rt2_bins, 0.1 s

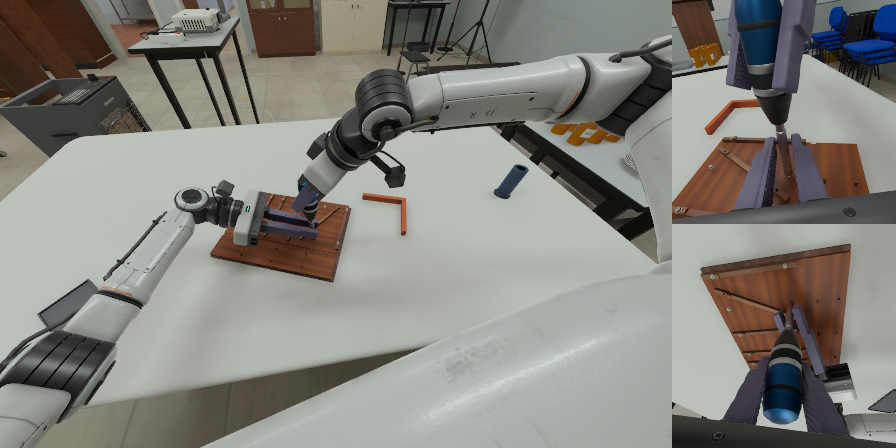R 492 -81 159, 42 36 -84, -65 76 0, 37. L 483 -89 65, -29 -90 -34, -95 31 -1, 20. Base. Head -20 50. Camera 142 -26 491, 60 -22 -77, -34 -94 0

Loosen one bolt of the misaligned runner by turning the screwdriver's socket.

0 128 128 128 128 128 128 200 128 128 128 128 128 124 216 128 128 128 128 128
